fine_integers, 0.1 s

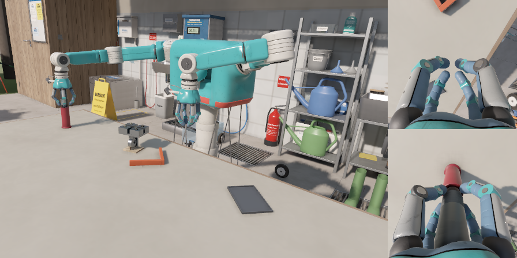R 594 -441 129, 0 1 -100, -96 29 0, 34, tips 0 -21 124, 25 0 123, 0 27 123, -24 0 123. L 392 269 179, 0 0 -100, -34 -94 0, 16, tips 0 15 123, 15 0 123, 0 -15 123, -15 0 123. Base. Camera 1041 986 470, -66 -69 -31, -73 68 6
59417,-44134,12866,-18722,25141,170,3439,0,-2117,12355,2461,0,12317,0,2661,12280,-2423,0,12332,39197,26915,17853,30915,-5442,34,1641,0,1491,12300,1493,0,12347,0,-1490,12342,-1506,0,12275,0,0,0

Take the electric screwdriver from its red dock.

59419,-44138,12791,-18735,25136,178,2645,0,-1827,12308,1960,0,12317,0,2260,12280,-1922,0,12332,39214,26910,17855,30916,-5442,33,1629,0,1498,12301,1536,0,12359,0,-1517,12356,-1514,0,12272,0,1,-1
